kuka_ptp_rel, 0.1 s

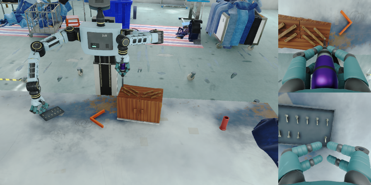R joints 72 53 -105 65 -83 54 -134, 525 -386 775, 6 9 -99, 81 -58 0, 9, tips 19 -13 109, 19 13 109, -19 13 109, -19 -13 109. L joints 112 50 -97 103 -74 96 -36, 459 199 1107, 0 0 -100, 0 -100 0, 9, tips 18 13 130, 19 -13 130, -19 -7 129, -19 6 130. Torso joints 727. Base. Camera 1777 289 1832, -83 2 -56, -1 100 5

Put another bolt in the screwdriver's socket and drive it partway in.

R: PTP_REL {A1 -0.30, A2 -0.28, A3 0.04, A4 -0.43, A5 0.09, A6 -0.20, A7 -0.18}
R: GRIP(7.4)
R: SET_thumb({thumb_x 0.0, thumb_y 0.1, thumb_z -1.2})
R: SET_index({index_x 0.0, index_y -0.1, index_z -1.1})
R: SET_middle({middle_x 0.0, middle_y -0.1, middle_z -1.1})
R: SET_ring({ring_x 0.0, ring_y 0.1, ring_z -1.1})
L: GRIP(0.0)
L: SET_middle({middle_x 0.0, middle_y 0.0, middle_z 1.0})
